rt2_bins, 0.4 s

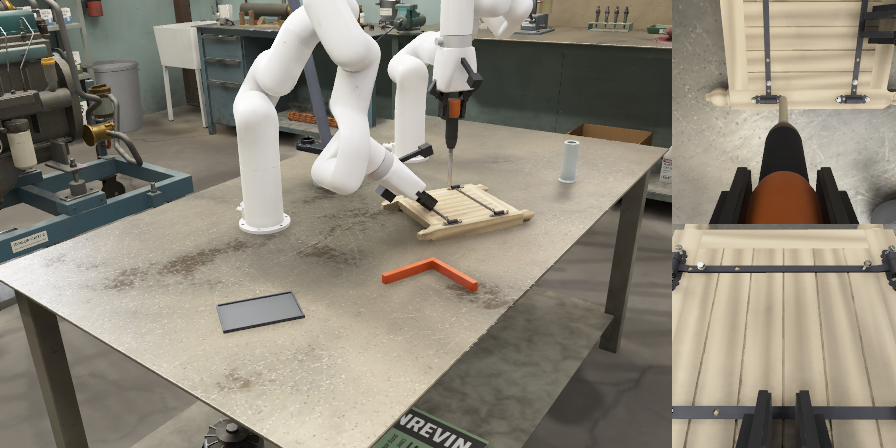R 374 -96 58, 38 65 -66, 86 -51 0, 14. L 356 57 246, 1 -1 -100, -52 -86 1, 37. Camera 1088 -1303 596, -58 71 -39, 78 62 -3

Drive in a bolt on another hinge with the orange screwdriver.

0 128 128 128 128 128 128 214 125 130 121 128 128 128 255
